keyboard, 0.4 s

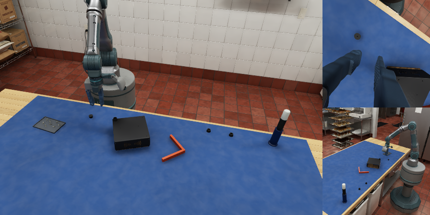R -310 755 1052, 3 100 3, 100 -3 2, 35. Base. Camera 884, 2 59 81, 100 -3 0

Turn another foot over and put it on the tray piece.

> a40 f58 w29 k1 e20 j2 x3
